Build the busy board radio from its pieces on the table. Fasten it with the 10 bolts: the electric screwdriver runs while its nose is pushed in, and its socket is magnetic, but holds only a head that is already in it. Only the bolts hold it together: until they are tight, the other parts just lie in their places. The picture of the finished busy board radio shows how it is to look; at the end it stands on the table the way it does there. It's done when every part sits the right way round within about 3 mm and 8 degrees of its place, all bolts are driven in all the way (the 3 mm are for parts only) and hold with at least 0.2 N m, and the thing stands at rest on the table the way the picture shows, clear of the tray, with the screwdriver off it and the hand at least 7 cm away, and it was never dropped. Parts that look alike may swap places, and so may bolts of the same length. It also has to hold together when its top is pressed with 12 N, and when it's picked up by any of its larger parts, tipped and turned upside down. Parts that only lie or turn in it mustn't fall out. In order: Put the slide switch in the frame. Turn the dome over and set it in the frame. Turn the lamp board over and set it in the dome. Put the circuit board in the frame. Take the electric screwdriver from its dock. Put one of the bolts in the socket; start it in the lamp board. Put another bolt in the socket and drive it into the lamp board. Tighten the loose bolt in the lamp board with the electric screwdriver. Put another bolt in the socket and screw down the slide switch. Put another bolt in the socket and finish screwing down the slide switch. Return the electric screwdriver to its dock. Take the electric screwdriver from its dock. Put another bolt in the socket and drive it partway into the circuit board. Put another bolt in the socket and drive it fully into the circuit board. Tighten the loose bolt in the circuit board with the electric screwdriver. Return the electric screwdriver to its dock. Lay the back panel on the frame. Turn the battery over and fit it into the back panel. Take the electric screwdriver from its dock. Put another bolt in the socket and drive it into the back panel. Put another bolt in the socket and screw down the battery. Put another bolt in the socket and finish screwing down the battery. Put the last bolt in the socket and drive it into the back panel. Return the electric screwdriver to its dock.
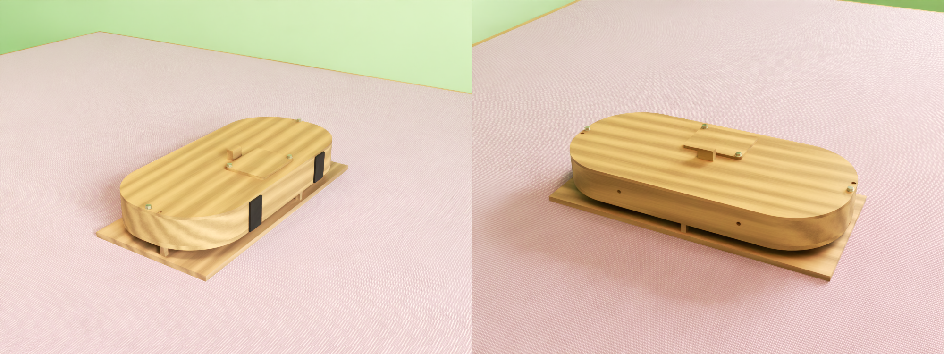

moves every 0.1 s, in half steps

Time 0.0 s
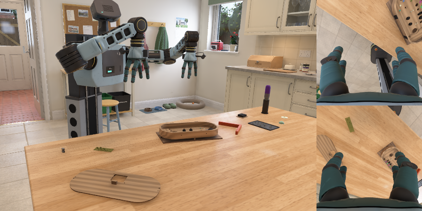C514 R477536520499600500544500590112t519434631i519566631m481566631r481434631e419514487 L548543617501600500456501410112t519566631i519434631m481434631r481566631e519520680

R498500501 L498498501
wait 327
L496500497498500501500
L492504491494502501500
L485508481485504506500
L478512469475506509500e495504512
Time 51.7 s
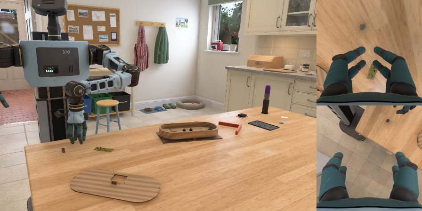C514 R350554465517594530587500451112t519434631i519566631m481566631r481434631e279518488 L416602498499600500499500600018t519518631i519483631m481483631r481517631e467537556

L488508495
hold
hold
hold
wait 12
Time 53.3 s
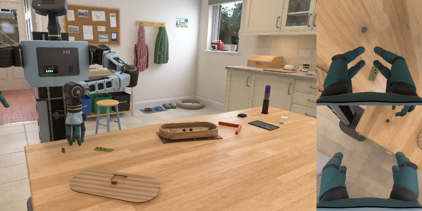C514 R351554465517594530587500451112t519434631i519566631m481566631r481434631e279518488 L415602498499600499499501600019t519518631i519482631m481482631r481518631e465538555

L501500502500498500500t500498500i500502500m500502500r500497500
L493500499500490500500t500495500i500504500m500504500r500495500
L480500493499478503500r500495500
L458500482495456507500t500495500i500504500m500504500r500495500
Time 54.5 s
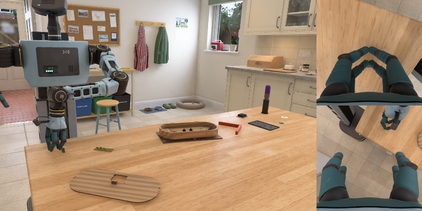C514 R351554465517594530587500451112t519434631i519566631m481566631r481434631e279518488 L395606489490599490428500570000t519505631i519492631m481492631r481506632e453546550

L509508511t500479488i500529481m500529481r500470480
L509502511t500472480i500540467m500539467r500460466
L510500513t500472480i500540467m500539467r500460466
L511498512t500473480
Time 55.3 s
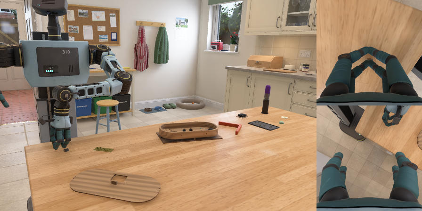C514 R351554465517594530587500451112t519434631i519566631m481566631r481434631e279518488 L399606493491599490428500570000t519502630i519493631m481494630r481504630e457546552

L533488539507500492500t500494495i500517490m500516490r500485490
L544494549510500490500t500510500i500496499m500495499r500507499
L551496554514500488500t500513502i500491501m500490501r500512501
L547500547512500489500i500490501r500511501e528488517
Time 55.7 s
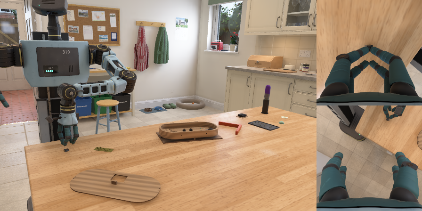C514 R351554465517594530587500451112t519434631i519566631m481566631r481434631e279518488 L405604500496600495429501570002t519510630i519492630m481491630r481508630e462545556

L538500538510500490500
L523500524t500502500
hold
hold
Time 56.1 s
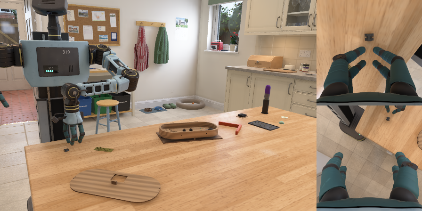C514 R351554465517594530587500451112t519434631i519566631m481566631r481434631e279518488 L410604505500600499429501570016t519516631i519484631m481485631r481516631e465544558

hold
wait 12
L500500500t500499500i500502500m500502500r500498500
L495502496502498499500t500491497i500514495m500514495r500485495
L491504491502496499500t500481491i500528486m500528485r500471485
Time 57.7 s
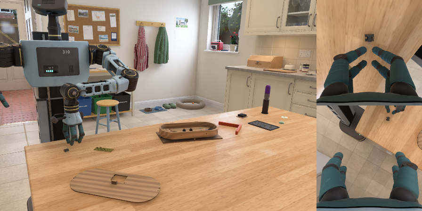C514 R351554465517594530587500451112t519434631i519566631m481566631r481434631e279518488 L410605504501600500428500570005t519511630i519490629m481490630r481510630e464544557

L485504486503496498500t500475486i500536476m500536475r500463475
L484504484503496496500t500505503i500493504m500493503r500507503
L488504486503496496500
L491504491501496497500
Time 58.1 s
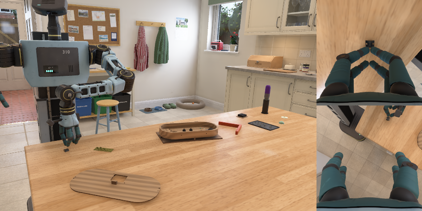C514 R351554465517594530587500451112t519434631i519566631m481566631r481434631e279518488 L407606501503600502426500568004t519511630i519491630m481490630r481510630e460544554

Li500494502
hold
hold
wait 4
L499502503
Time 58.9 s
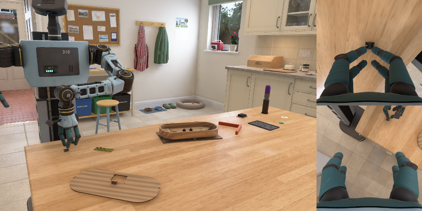C514 R351554465517594530587500451112t519434631i519566631m481566631r481434631e279518488 L407606501503600502426501567010t519513631i519487631m481487631r481513631e459544553

L499508503
L499512503
L499514503
L499510503
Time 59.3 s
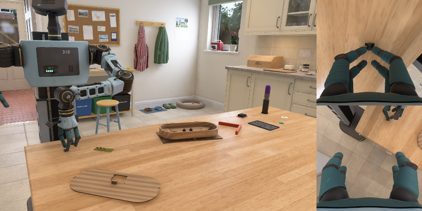C514 R351554465517594530587500451112t519434631i519566631m481566631r481434631e279518488 L407608501503600502426501567010t519513631i519487631m481487631r481513631e459545553

hold
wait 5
L501500502
L499502503
L499504503
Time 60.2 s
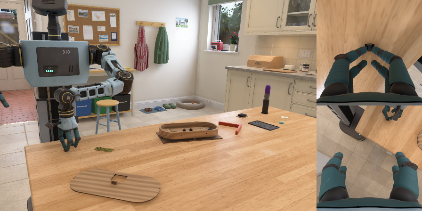C514 R351554465517594530587500451112t519434631i519566631m481566631r481434631e279518488 L406609501503600502426501567010t519513631i519487631m481487631r481513631e458546553

L500506504
L500506504
L500506504
L501506502
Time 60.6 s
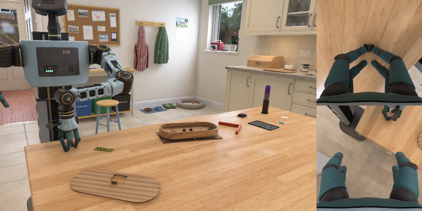C514 R351554465517594530587500451112t519434631i519566631m481566631r481434631e279518488 L406610501503600502426501567010t519513631i519487631m481487631r481513631e458546553

L501508502
L501498502
hold
Li500499501
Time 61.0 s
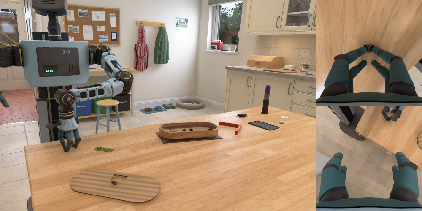C514 R351554465517594530587500451112t519434631i519566631m481566631r481434631e279518488 L406610501503600502426501567009t519513631i519487631m481487631r481513631e458546554

hold
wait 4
L501502502
Lt500495500i500506500m500504500r500495500
hold
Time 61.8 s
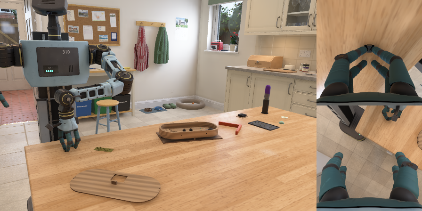C514 R351554465517594530587500451112t519434631i519566631m481566631r481434631e279518488 L406610501503600502426501567009t519512631i519488631m481488631r481512631e458546553

Lt500495500m500505500r500495500
Lt500495500m500505500r500495500
Lt500499499i500501499m500505500r500496500
Lt500497499i500504498m500502499r500498499
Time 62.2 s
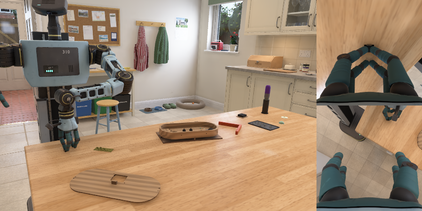C514 R351554465517594530587500451112t519434631i519566631m481566631r481434631e279518488 L406610501503600502426501567003t519509632i519490632m481492631r481507631e458546554

Lt500497498i500506497r500497498
L499500503i500505498
L498496501m500502499
L500490500r500498499
L503478501
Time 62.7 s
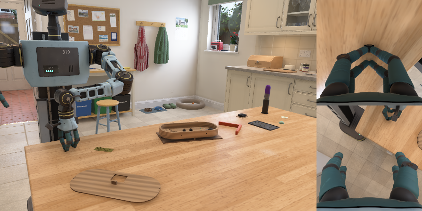C514 R351554465517594530587500451112t519434631i519566631m481566631r481434631e279518488 L406609501503600502426501567003t519509631i519490631m481492631r481506631e458546553

L504462503
L503448505
L500442504
L499446503
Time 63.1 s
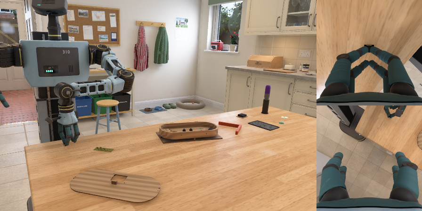C514 R351554465517594530587500451112t519434631i519566631m481566631r481434631e279518488 L406602501503600502426501567003t519509631i519490631m481493631r481506631e460543553

L498458501
L498472501
L498484501
hold
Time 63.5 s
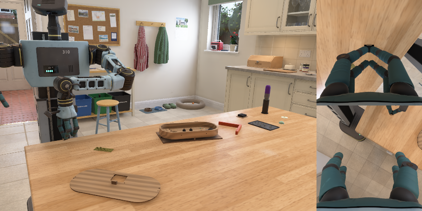C514 R351554465517594530587500451112t519434631i519566631m481566631r481434631e279518488 L406596501503600502426501567003t519509631i519490631m481493631r481506631e460541552

hold
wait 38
L504498503
L509498504500498500500
L516498507500496500500
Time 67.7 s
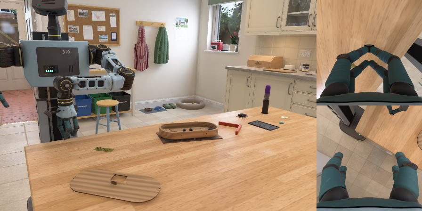C514 R351554465517594530587500451112t519434631i519566631m481566631r481434631e279518488 L406596501503600502426501567003t519509631i519490631m481493631r481506631e460541552

L527498512498494501500
L537496516498492501500
L548494521500488500500
L562494525500486500500e543490536
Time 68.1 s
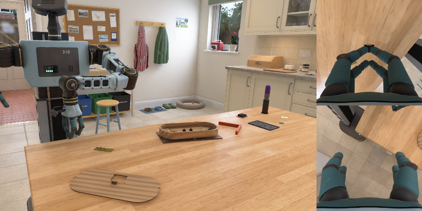C514 R351554465517594530587500451112t519434631i519566631m481566631r481434631e279518488 L411595502502600501423501564003t519509631i519490631m481493631r481506631e465541556

L576492529500482500500
L588492531500480500500
L600494535500478500500
L605498540500478500500
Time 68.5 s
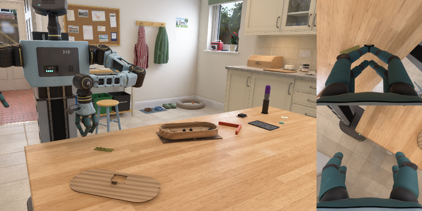C514 R351554465517594530587500451112t519434631i519566631m481566631r481434631e279518488 L426594508502600501416501554003t519509631i519490631m481493631r481506631e474540565

L606498541500476500500
L605496540502476499500
L603494536502476499500
L603494536502478499500e533478566
